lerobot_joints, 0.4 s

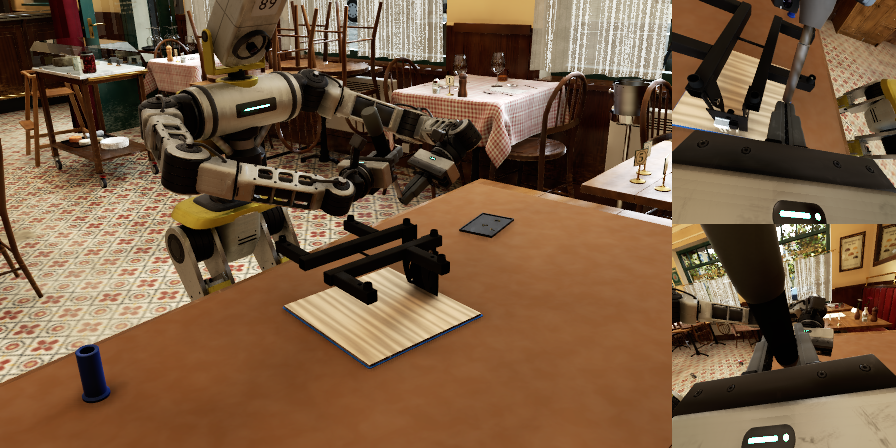R joints 84 25 -101 78 21 54 -120, 463 84 314, -21 96 17, 98 20 8, 29. L joints 57 45 -53 84 -59 80 -66, 467 127 200, -16 -83 -54, -99 13 10, 2. Torso joints 391. Base. Camera 1385 -926 690, -69 63 -37, 69 73 -4
{"right_j1.pos": 83.6, "right_j2.pos": 25.0, "right_j3.pos": -100.5, "right_j4.pos": 77.9, "right_j5.pos": 20.9, "right_j6.pos": 53.7, "right_j7.pos": -120.2, "right_grip.pos": 26, "left_j1.pos": 57.2, "left_j2.pos": 45.5, "left_j3.pos": -53.0, "left_j4.pos": 84.0, "left_j5.pos": -59.3, "left_j6.pos": 79.6, "left_j7.pos": -65.8, "left_grip.pos": 2, "t1.pos": 390.9, "forward.pos": 0.0, "left.pos": 0.0, "turn_left.pos": 0.0}

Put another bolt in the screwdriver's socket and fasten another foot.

{"right_j1.pos": 80.6, "right_j2.pos": 30.3, "right_j3.pos": -96.6, "right_j4.pos": 89.1, "right_j5.pos": 25.3, "right_j6.pos": 37.3, "right_j7.pos": -123.6, "right_grip.pos": 0, "left_j1.pos": 52.6, "left_j2.pos": 52.2, "left_j3.pos": -51.4, "left_j4.pos": 95.9, "left_j5.pos": -63.8, "left_j6.pos": 65.7, "left_j7.pos": -59.4, "left_grip.pos": 0, "t1.pos": 390.9, "forward.pos": -0.2, "left.pos": -0.1, "turn_left.pos": 0.0}
